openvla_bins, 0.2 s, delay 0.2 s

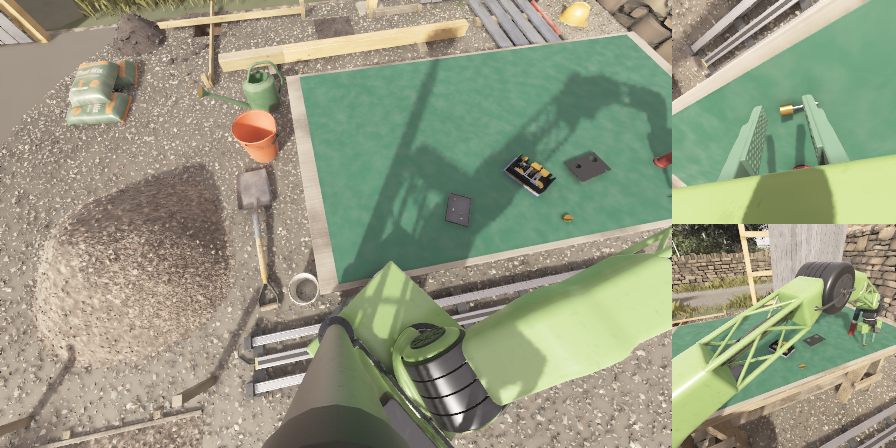R 1225 -98 760, 17 46 87, -98 4 17, 43. Base. Camera 713, 0 -36 -93

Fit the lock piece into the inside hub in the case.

129 129 133 127 127 128 58 128 128 128
